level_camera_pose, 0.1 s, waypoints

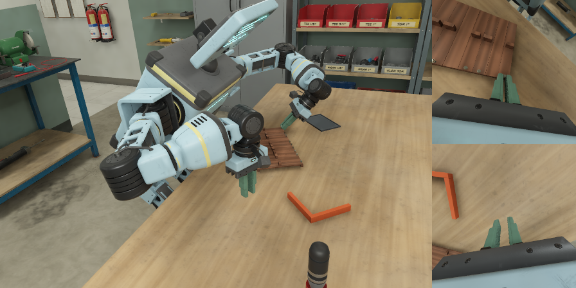R 46 567 785, 0 100 0, -78 0 -63, 17. L 242 650 1349, -66 75 4, -7 -11 99, 6. Base. Camera 674, -3 47 88, 100 7 0
R512642446500600500422500437017 L561663587434575504493489599006 B500500500

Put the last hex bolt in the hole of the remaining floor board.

R511642446500600499422500438017 L561663587434575504493489599000
